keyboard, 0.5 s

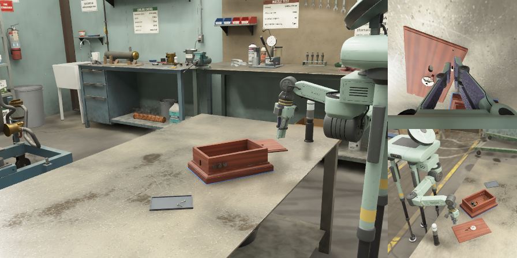R 399 519 1720, -13 99 3, 49 9 -87, 6. Base. Camera 1359, -1 27 96, 100 3 0

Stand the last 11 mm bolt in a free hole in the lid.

> d18 f37 w12 k5 e6 l1 x6
